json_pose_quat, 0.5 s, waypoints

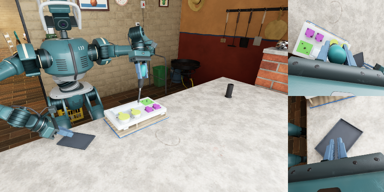R 464 -144 51, -1 72 -69, 100 1 0, 9. L 525 227 267, 38 -9 -92, 23 -95 19, 34. Base. Camera 1163 -209 530, -74 51 -43, 57 82 -1
{"right": {"position": [0.464, -0.144, 0.051], "rotation": [0.278, -0.646, -0.655, -0.277], "gripper": 0.009}, "left": {"position": [0.525, 0.227, 0.267], "rotation": [0.073, 0.971, 0.131, 0.184], "gripper": 0.034}, "base": [0.000, 0.000, 0.000]}

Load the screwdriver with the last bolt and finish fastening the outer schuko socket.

{"right": {"gripper": 0.010}, "left": {"position": [0.542, 0.332, 0.243], "rotation": [-0.021, 0.968, 0.173, 0.179], "gripper": 0.000}}
